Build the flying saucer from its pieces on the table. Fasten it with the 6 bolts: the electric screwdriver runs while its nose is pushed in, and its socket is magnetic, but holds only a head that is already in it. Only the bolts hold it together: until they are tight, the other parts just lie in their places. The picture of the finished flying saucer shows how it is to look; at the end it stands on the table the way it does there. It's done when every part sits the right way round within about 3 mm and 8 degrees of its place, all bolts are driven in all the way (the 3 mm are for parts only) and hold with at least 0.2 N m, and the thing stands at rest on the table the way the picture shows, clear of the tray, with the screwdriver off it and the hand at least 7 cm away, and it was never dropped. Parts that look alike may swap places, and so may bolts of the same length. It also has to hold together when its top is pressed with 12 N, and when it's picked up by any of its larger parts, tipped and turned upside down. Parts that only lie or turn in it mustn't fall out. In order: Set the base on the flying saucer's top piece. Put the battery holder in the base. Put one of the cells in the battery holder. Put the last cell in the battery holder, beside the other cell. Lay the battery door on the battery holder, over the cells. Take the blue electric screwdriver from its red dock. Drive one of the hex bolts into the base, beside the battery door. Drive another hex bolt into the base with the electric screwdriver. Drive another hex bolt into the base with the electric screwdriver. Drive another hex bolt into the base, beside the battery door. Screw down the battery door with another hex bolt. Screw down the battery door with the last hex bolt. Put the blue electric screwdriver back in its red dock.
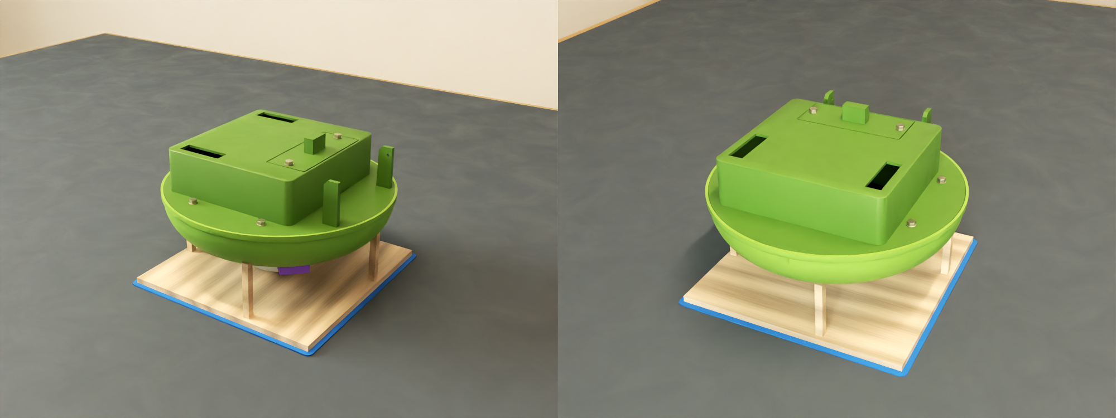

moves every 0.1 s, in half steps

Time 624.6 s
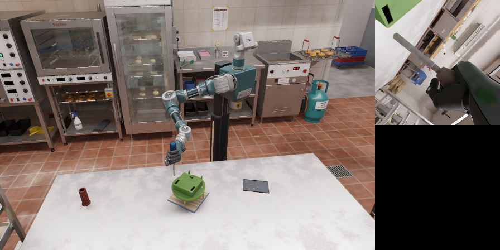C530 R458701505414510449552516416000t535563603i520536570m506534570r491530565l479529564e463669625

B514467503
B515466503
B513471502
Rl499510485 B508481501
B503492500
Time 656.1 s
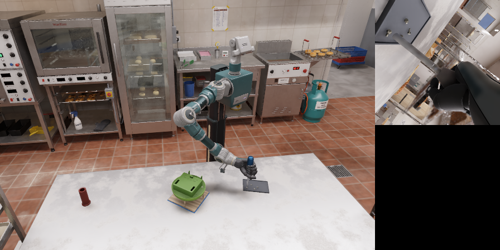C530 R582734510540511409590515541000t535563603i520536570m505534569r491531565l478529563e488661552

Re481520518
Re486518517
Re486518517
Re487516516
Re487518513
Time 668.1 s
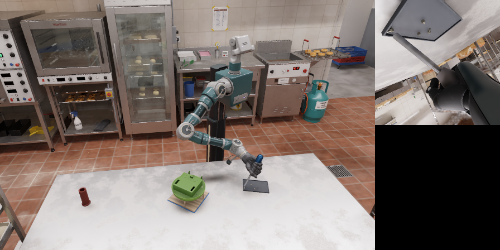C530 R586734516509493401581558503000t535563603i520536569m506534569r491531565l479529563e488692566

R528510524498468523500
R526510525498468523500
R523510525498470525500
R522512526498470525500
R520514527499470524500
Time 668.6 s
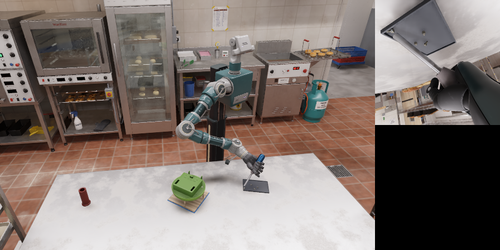C530 R594738522537494407563574521000t535563603i520536569m506534569r491531565l479529563e488688563

R517514527499470524500
R516514529496470524500
R513518531496470524500
R511520532499470524500
R510520531499470524500
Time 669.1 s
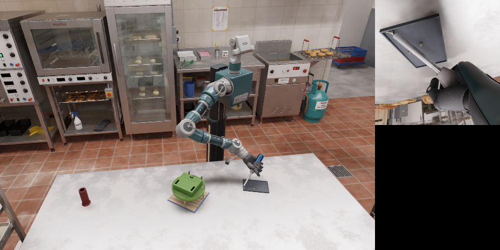C530 R598743530561502421539586532000t535563603i520536569m506534569r491531565l479529563e488684560

R507518531498470525500
R504520533498470525500
R502520534498470525500
R501520533498470525500
R499518530498470525500r498513489
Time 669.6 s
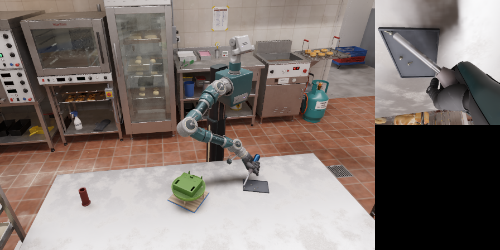C530 R599749538578515440510593535000t535563603i520536569m506534569r491531565l479529563e491679555

R496520529498470525500
R490522529498470525500
R489522527498470525500
R489516525498476523500
R492512519498482517500
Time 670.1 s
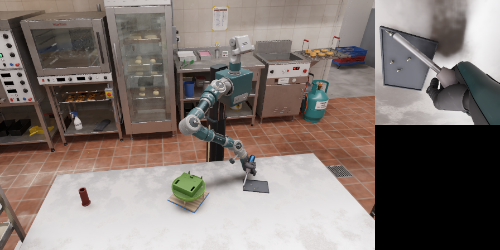C530 R597755545586529458484594532000t535563603i520536569m506534569r491531565l479529563e495673551

R496506514500488510500
hold
R500498503500500503500
hold
hold
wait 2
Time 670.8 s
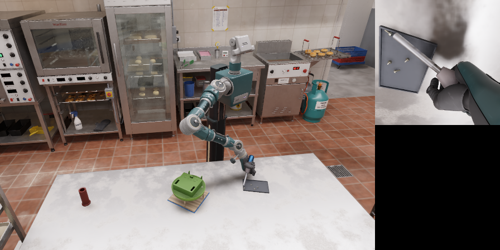C530 R597756546587532462479593530000t535563603i520536569m506534569r491531565l479529563e496672550

hold
hold
Rm499512491l499510485
hold
hold
hold
hold
Ri500509486l500510484
Rm500512490
hold
hold
hold
hold
hold
Ri501509486
Rr499513490
hold
Rl501510484
hold
Rr498513489
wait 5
Rl500510484
hold
hold
hold
R505502503501496502500
R508508501501494502500i501509485
R508512501
R501514502498498501500l499509484
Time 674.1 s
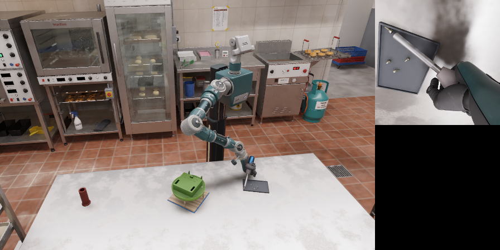C530 R598758546588532464478593530000t535563603i520536570m505535569r491531565l479530563e497672549

R498510501
R493506498
R494504492
R494502489503500500500
R498502491l500510484
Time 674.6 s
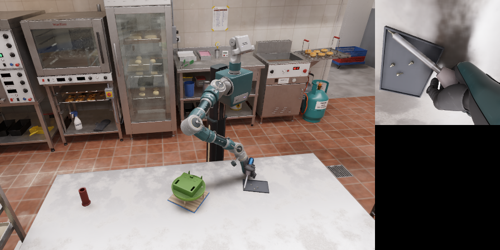C530 R597759544587533464477593528000t535563603i520536569m505534569r491531565l478529563e497672549

R498502494
R498504494
R495506491
R498506491503502497500l501510484
R501504489503504497500i501510486
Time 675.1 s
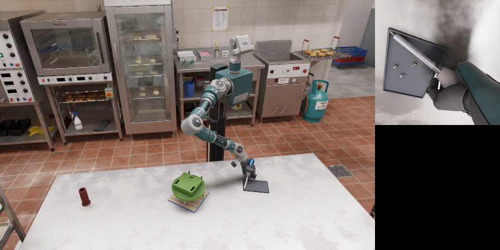C530 R597760542587533463477593529000t535563603i520536569m505534569r491531565l478530563e498672549

R502504490504508499500r499513489
R504504489503510497500
R507504489503510497500
R504502489503510497500
R504502489505512496500
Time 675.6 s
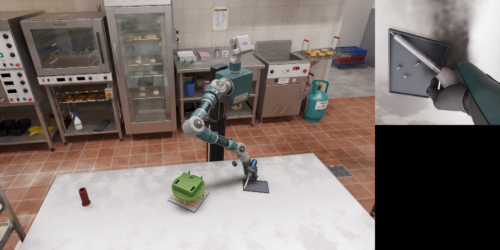C530 R599760539583534455479593531000t535563603i520536569m505534569r491531565l479530563e500675549

R504504489503510497500
R502504493503506497500
hold
hold
hold
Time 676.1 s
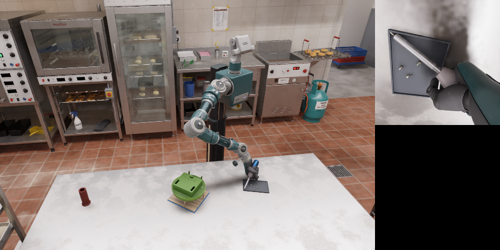C530 R600760538580534451480593532000t535563603i520536569m505534569r491531565l479530563e501676548

hold
R497500500
R500496503l500509484
R502492506
R506488508
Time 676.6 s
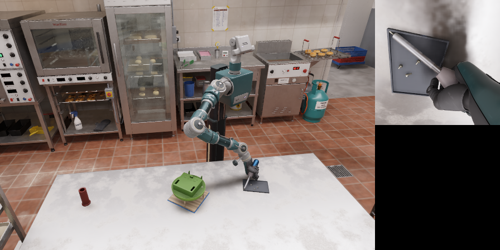C530 R600759538580534451481593533000t535563603i520536570m505534569r491531565l478529563e501676548

R509484511
R510480515
R510478515
R509478514
R506480511
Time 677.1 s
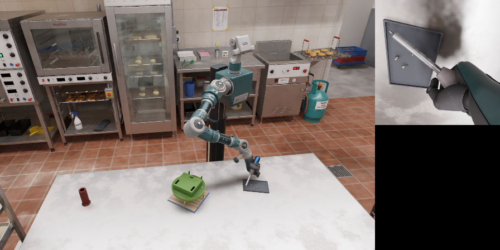C530 R602755541581533452482593533000t535563603i520536570m505534569r491531565l478529563e501675548

R504488507500500500500
R501494504
hold
R500498503
Rr498513489
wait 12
Rl500510483
hold
hold
hold
hold
hold
hold
hold
hold
hold
Ri502509486
hold
hold
Rr499513489
hold
Ri501509486
hold
hold
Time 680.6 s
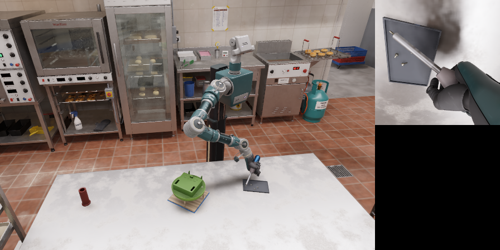C530 R603754542581532452482593533000t535563603i520536570m505534569r491531565l478529563e501675548

R500492500500504500500
R498478491498510494500
R493460482497518487500
R488446476496524483500
R486440470495530481500l501510483
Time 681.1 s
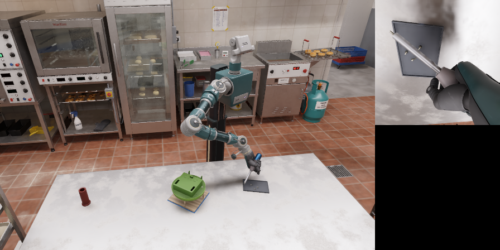C530 R601745536576523440496595532000t535563603i520536570m505534569r491531565l479529563e496674550

R482442466495532481500
R478448464493532479500i500509486
R472452463493530479500
R467452463495530478500
R464454462495530478500
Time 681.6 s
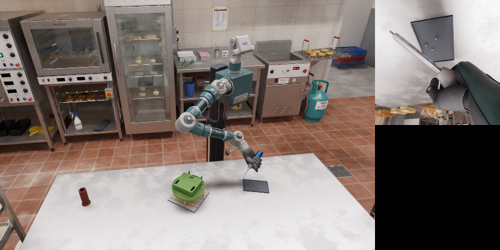C530 R593731525559507420523594524000t535563603i520536570m505534569r491531565l479529563e489671554

R461458462493532479500
R457462460493532479500l500510484
R454464460493532479500
R452464464493530479500
R448466465493530479500
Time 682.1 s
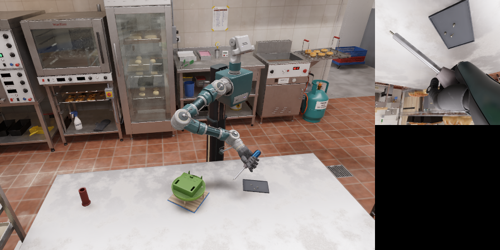C530 R580721514534492406545589509000t535563603i520536570m505534569r491531565l479530563e482668558

R445468465495530478500
R444470463495532478500r498513488
R439468464493532479500
R438470466493532479500
R436470467493532479500
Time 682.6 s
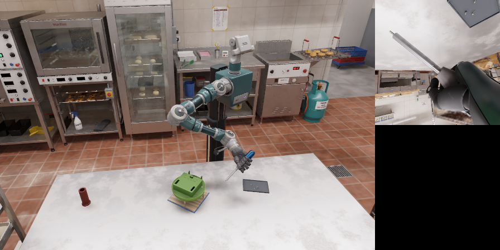C530 R563714504505483402561578490000t535563603i520536570m505534569r491530565l479530563e477663562

R436472470495532478500m500512489r498513489
R436474473496532480500
R434478474496530480500l499509484
R434480474493530479500i501509485
R433480475493532479500m500512490
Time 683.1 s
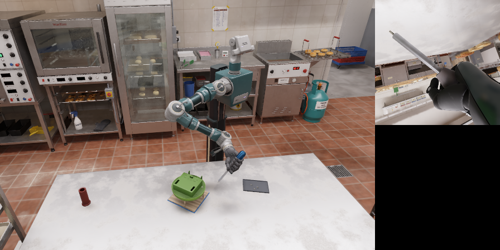C530 R545708496474480405569564468000t535563603i520536570m506534569r491530565l478529563e474658564

R430480475495532478500
R427482475495532478500
R428484479495532478500l500510484
R429486480493532479500
R432486484493532479500
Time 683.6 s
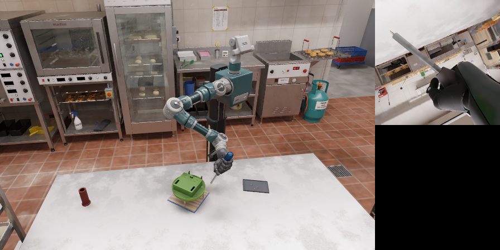C530 R525704490445483418568549445000t535563603i520536570m506534569r491530565l478529563e472654566

R432488486495532478500
R431488489495530478500
R433490491495530478500m499512490r499513489l501510484
R434492492495532478500
R437494495495532478500
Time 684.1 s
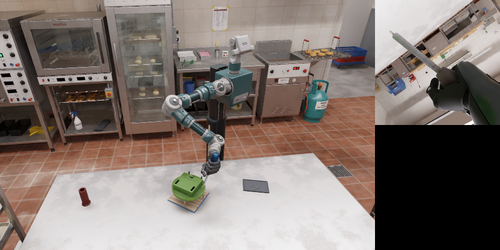C530 R508703487424491435559535427000t535563603i520536570m505534569r491531565l479529563e471651568

R439496498495532478500
R440498503494532477500
R445500506494530477500
R450504508493530479500
R455510508495528481500
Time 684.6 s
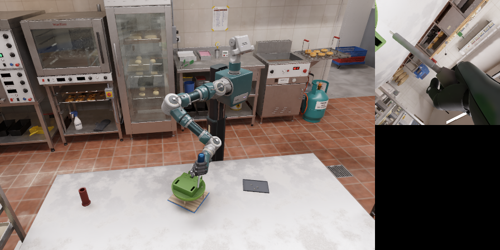C530 R491705488408506461539519410000t535563603i520536570m505534569r491531565l479529563e470649569

R465522508496524483500
R482536507l500510484
R496544508m500512490
R502538506i501509486
R501524504
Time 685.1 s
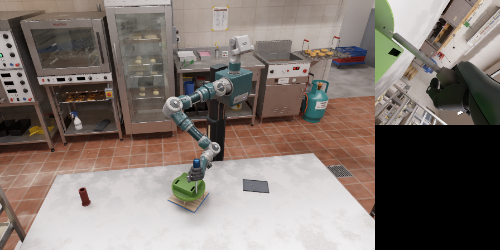C530 R487714489406510468533516407000t535563603i520536570m506534569r491531565l479529563e472653567

R501510504500500497500
hold
hold
hold
Rr498513489
hold
hold
Rl499509484
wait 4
Rl500510484
hold
hold
hold
Rr498513490l500510484
hold
hold
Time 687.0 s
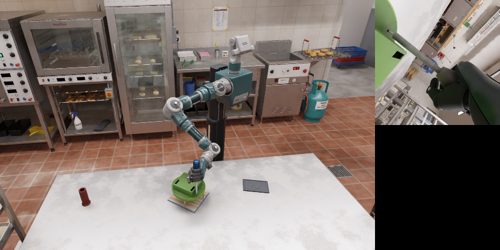C530 R487715489406511468533516407000t535563603i520536570m505535570r491531565l479530563e472654566

hold
hold
Rl501510484
Rr499513489
hold
hold
hold
Rl500510484
Rm499512491
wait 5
Rm500512490
Ri501509485r498513489
hold
hold
hold
hold
Rl499509485
hold
hold
hold
hold
Rl501510484
R500498503l500510484
R498500504499500498500
hold
R498500504
hold
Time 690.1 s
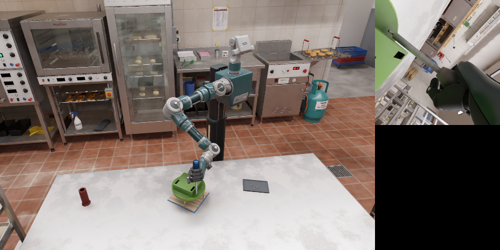C530 R487716490406511468533515407000t535563603i520536570m505535570r491531565l478529563e472654566

R500500503l500510484
hold
R501502502
hold
hold
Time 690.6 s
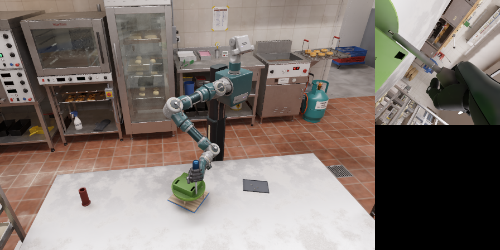C530 R487716489406511468533515407000t535563603i520536570m505535570r491531565l478529563e472654566

hold
R501502504
hold
hold
Rr499513488
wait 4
Rm499512489l501510484
hold
hold
Rm500512490
Rr498513489
R503498503
R502496506l500510484
R501496504
hold
